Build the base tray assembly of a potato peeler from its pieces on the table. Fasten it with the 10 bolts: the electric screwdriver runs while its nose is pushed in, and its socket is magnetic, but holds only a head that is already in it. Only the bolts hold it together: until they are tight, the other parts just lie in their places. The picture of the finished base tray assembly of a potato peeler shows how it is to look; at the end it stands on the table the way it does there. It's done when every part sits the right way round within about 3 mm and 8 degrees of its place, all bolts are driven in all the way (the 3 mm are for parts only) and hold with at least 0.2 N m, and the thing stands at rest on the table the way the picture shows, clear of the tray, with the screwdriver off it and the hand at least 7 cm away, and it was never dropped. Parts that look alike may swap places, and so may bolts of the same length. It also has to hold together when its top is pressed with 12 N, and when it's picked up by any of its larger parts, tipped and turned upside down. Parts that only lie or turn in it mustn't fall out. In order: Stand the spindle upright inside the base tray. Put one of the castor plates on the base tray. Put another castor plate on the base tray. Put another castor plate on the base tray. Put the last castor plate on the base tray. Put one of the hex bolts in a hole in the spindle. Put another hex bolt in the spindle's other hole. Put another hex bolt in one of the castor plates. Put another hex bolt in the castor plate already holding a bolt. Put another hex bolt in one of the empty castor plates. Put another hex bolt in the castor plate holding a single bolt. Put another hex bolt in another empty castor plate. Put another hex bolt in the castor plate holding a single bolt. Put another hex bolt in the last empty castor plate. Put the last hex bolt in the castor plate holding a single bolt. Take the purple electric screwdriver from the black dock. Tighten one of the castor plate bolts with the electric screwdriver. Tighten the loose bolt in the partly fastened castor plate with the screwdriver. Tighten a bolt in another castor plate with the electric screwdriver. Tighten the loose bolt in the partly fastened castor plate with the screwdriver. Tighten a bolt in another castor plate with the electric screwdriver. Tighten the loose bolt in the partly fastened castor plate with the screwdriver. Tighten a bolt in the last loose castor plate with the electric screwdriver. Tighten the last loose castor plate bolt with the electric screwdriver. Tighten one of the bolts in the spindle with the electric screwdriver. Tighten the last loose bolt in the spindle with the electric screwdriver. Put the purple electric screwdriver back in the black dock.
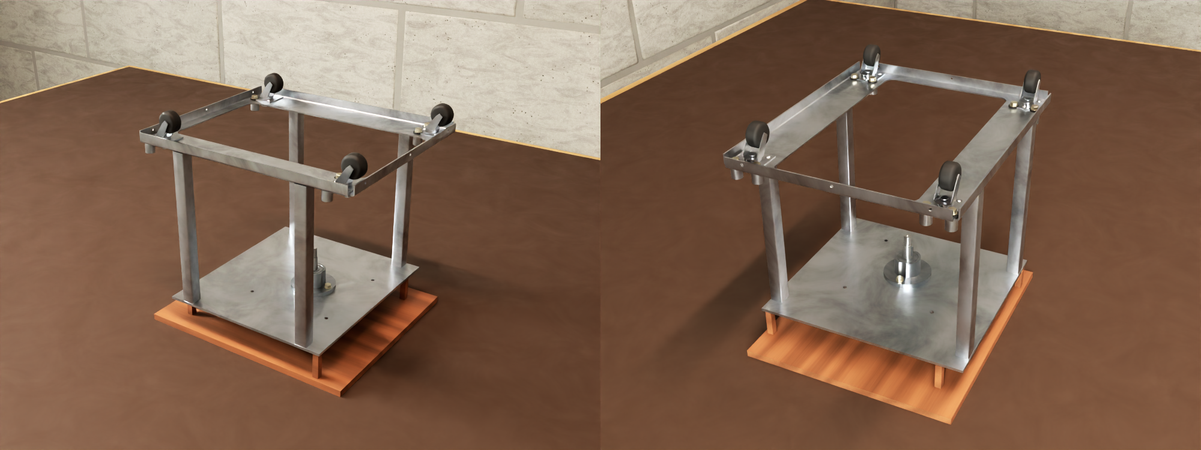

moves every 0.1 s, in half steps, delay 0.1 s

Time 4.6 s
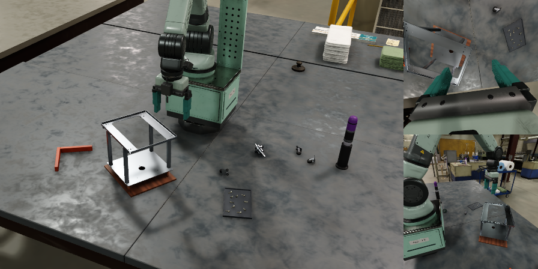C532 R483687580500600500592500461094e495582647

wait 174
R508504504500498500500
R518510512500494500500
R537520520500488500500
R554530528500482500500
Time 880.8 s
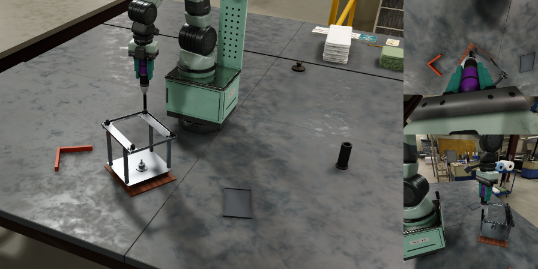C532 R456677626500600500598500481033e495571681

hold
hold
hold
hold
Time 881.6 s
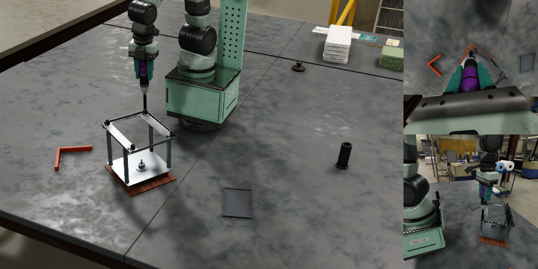C532 R456677626500600500598500481033e495571681

hold
hold
hold
hold
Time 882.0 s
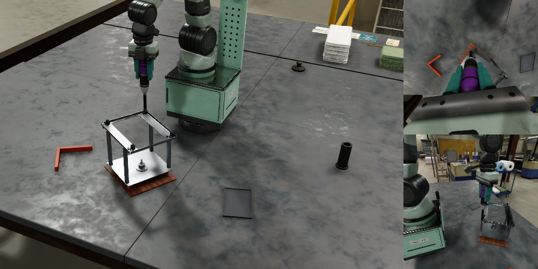C532 R456677626500600500598500481033e495571681

R500506500
R500508500
hold
hold
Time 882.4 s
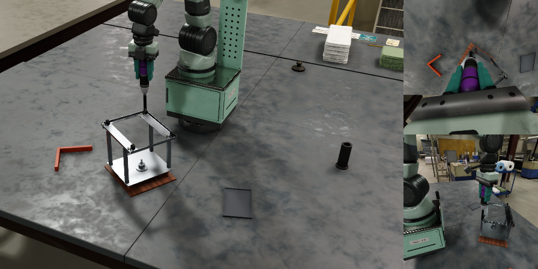C532 R456677626500600500598500481033e495571681

hold
hold
hold
hold
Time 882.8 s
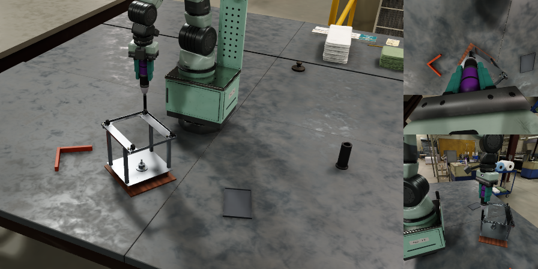C532 R456677626500600500598500482033e494571681

hold
hold
hold
hold
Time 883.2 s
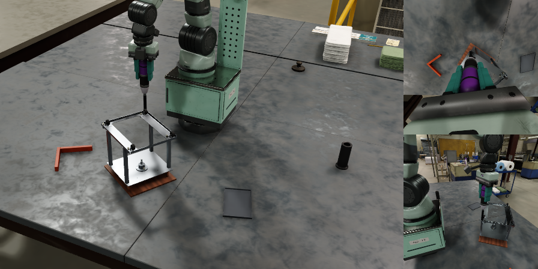C532 R456677626500600500598500481033e494571681

hold
hold
hold
hold
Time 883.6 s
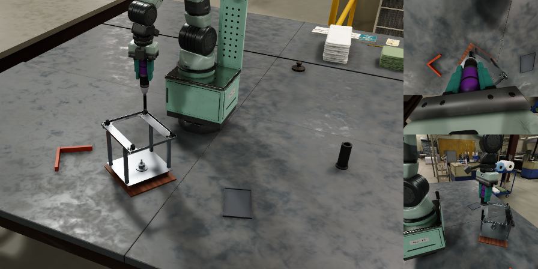C532 R456677626500600500598500481033e494571681

hold
hold
hold
hold
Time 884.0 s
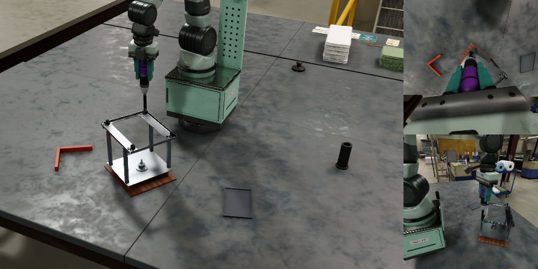C532 R456677626500600500598500481033e494571681

hold
hold
hold
hold
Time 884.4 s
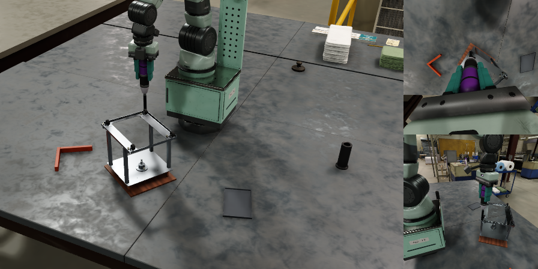C532 R456677626500600500598500481033e495571681

hold
hold
hold
hold
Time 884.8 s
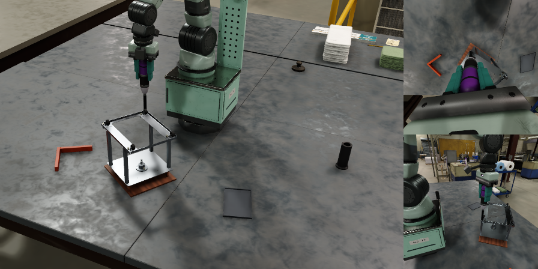C532 R456677626500600500598500481033e494571681

hold
hold
hold
hold
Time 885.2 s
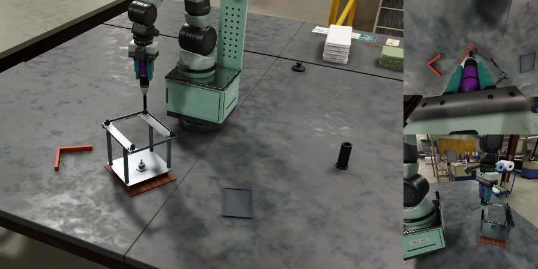C532 R456677626500600500598500481033e494571681

hold
hold
hold
hold
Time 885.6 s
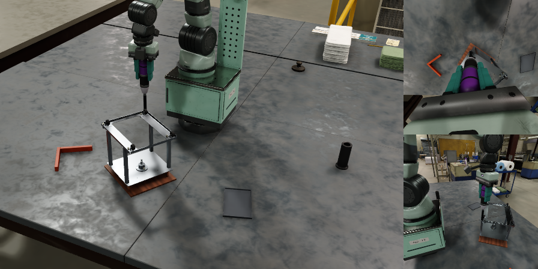C532 R456677626500600500598500481033e494571681

hold
hold
hold
hold
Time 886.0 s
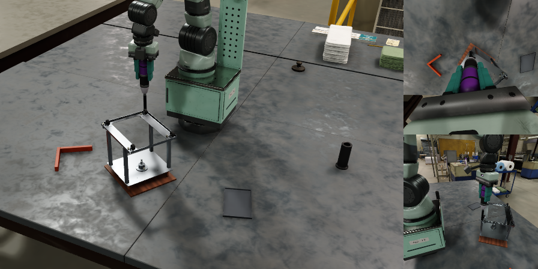C532 R456677626500600500598500481033e494571681

hold
hold
hold
hold
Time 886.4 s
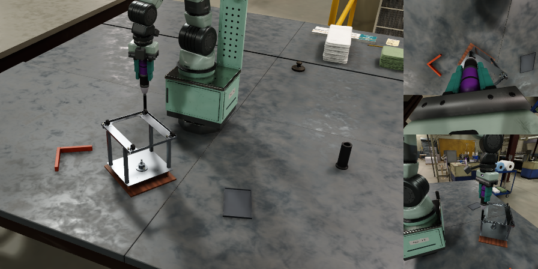C532 R456677626500600500598500481033e494571681

hold
hold
hold
hold
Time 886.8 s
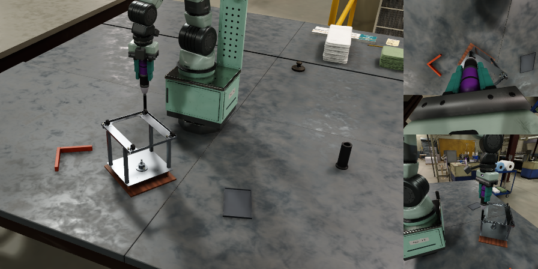C532 R456677626500600500598500481033e494571681

hold
hold
R501504502
R501500502
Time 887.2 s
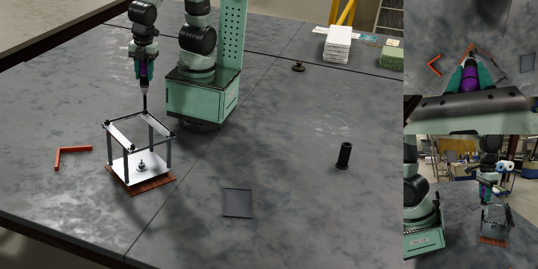C532 R456677626500600500598500481033e494571681

R500496500
R500484500
R497468500
R487454492
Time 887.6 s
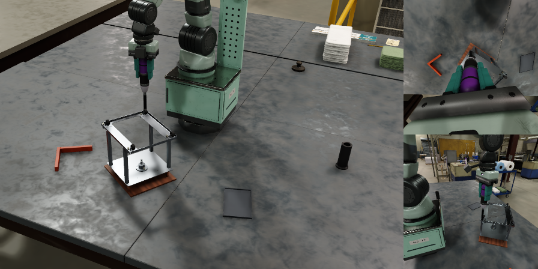C532 R456675626500600500598500481033e495571682

R476452483
R457464467
R439476453
R428488444
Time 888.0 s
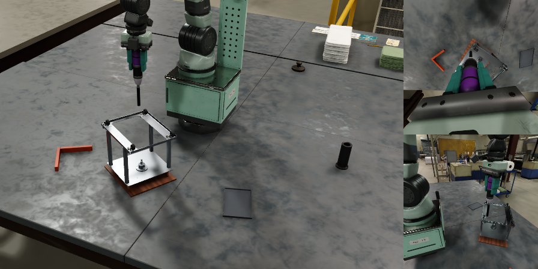C532 R451667623500600500598500481033e494571681

R417494436e450522427
R416500435
R421502438
R430504447
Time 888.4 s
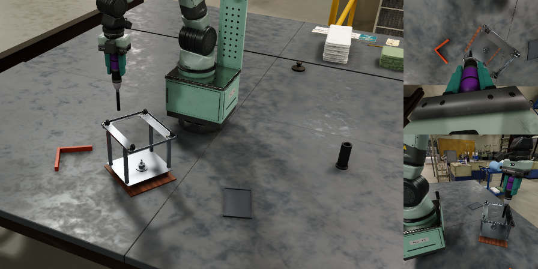C532 R433666608500600500598500481033e484576667

R444506456
R465506471
R480504482
R493500493
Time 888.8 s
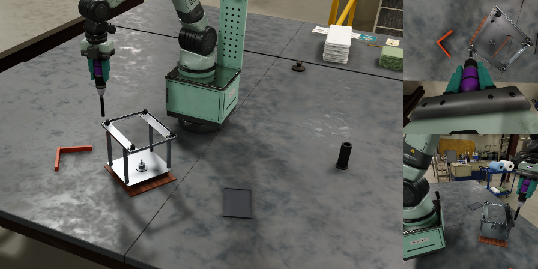C532 R422667600500600500598500481033e475582657

hold
hold
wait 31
R502500503
R506500508
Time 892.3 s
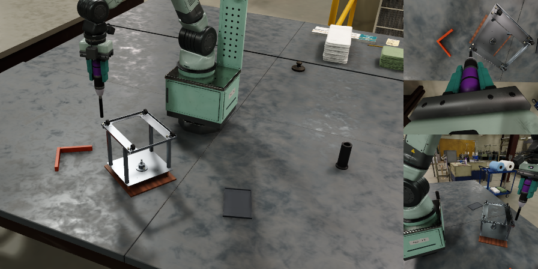C532 R422667600500600500598500481033e475582656

R510498510
R510496510
R509498509
R509500509
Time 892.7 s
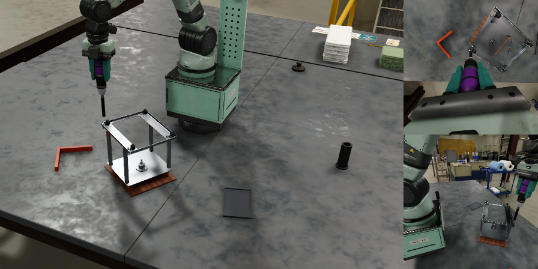C532 R423668602500600500598500481033e476581658

R509504509
R510508510
R510512510
R509512509
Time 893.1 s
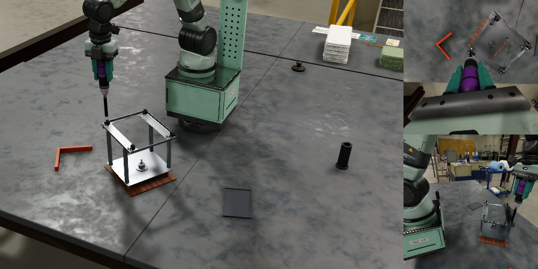C532 R425668603500600500598500481033e477580659

R505512504
R501510502
R500510500
R500510500
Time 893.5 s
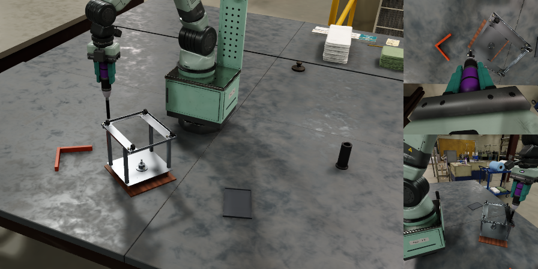C532 R426672605500600500598500481033e477580659

R500508500
R500504500
R500502500
R500502500
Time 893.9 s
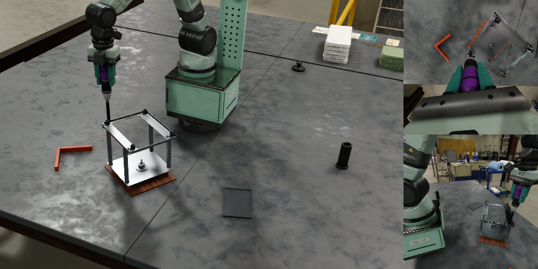C532 R426674605500600500598500481033e477580659

R500502500
hold
R500500500
R500500500
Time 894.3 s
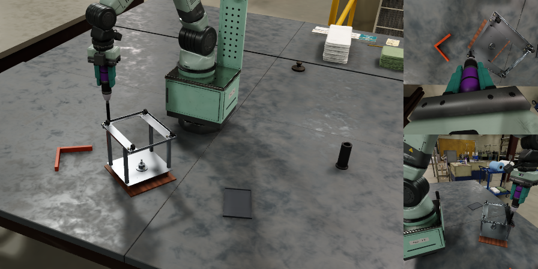C532 R426674605500600500598500481033e477580659

hold
hold
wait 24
R500502500
R500504500
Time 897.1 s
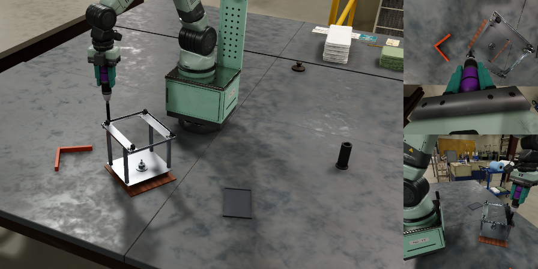C532 R426675605500600500598500481033e477581659

R500506500
R500506500
hold
R500506500
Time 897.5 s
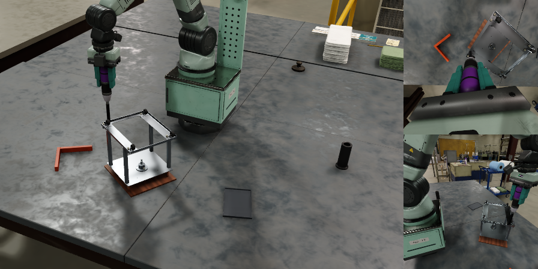C532 R426675605500600500598500481033e477581658

hold
hold
hold
hold
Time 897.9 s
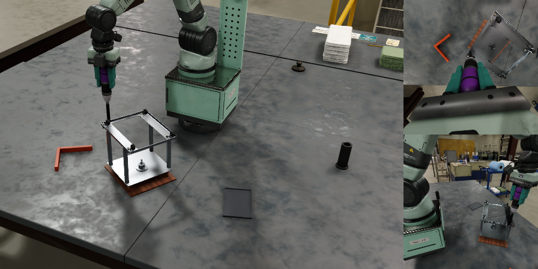C532 R426675605500600500598500481033e476581658

hold
hold
hold
hold
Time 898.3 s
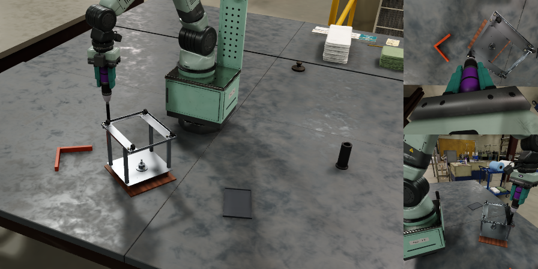C532 R426675605500600500598500481033e476581658

hold
R500502500
R500500500
R500500500
R500500500
hold
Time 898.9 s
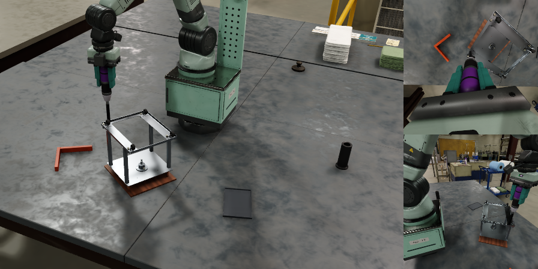C532 R426675605500600500598500481033e477581658

R498498501
R497498500
hold
hold
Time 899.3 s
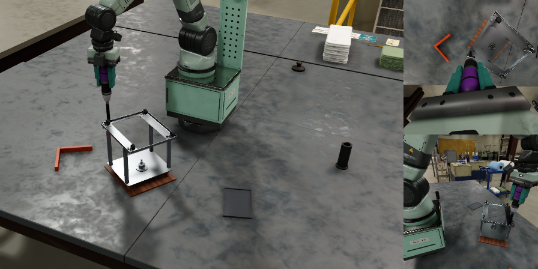C532 R426675605500600500598500481033e476581658

R496498498
hold
hold
hold
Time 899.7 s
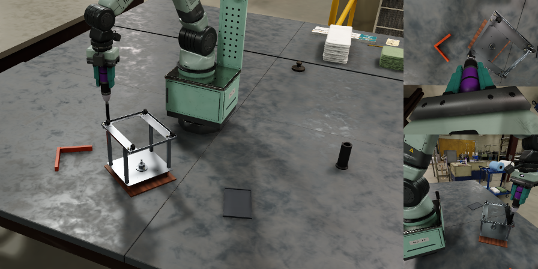C532 R426675605501600500598499481033e476581658

hold
hold
hold
hold
hold
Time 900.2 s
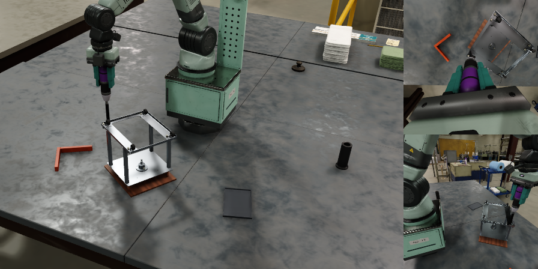C532 R426675605501600500598499481033e476581658

hold
hold
hold
hold
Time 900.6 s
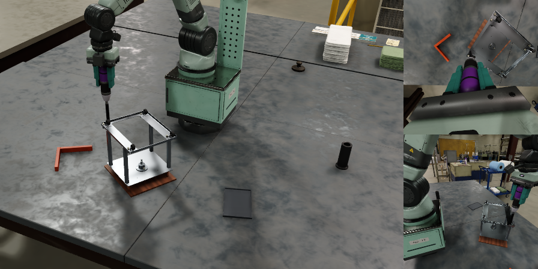C532 R426675605501600500598499481033e476581658

hold
hold
hold
hold
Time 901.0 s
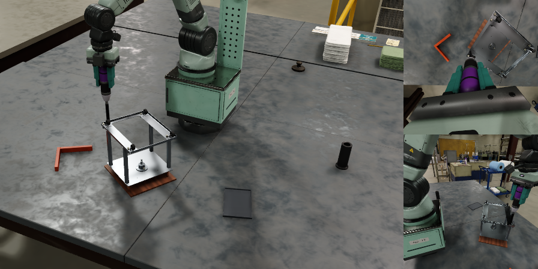C532 R426675605501600500598499481033e476581658

R499496498
R499490498
R499480498
R499468496
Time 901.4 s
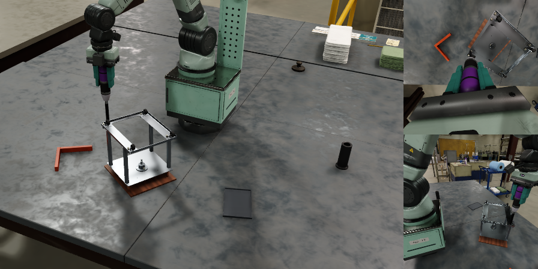C532 R426675604500600500598500481033e476581658

R500464493
R499474491
R499486491
R499494496
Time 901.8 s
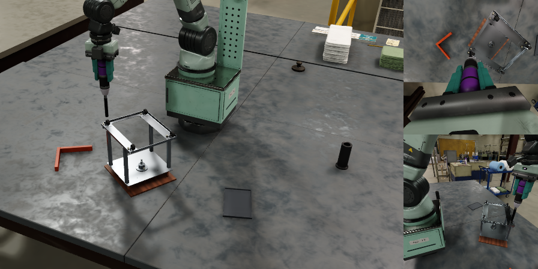C532 R425668603500600500598500481033e477580659

hold
hold
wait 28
R499498498
R494498499
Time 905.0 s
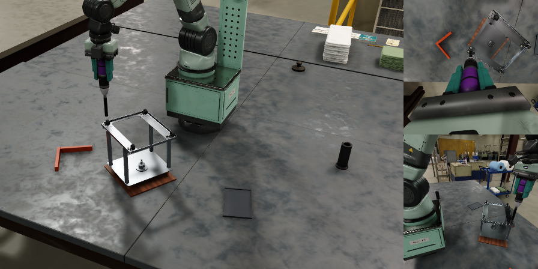C532 R425668603500600500598500481033e477580659

R492500499
R490506500
R492510499
R489510498
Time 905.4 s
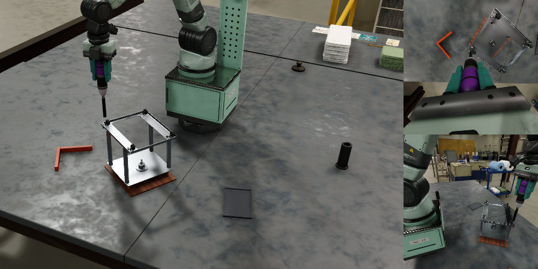C532 R424669602500600500598500481033e476581658

R492510499
R496510501
R500512500
R500510500
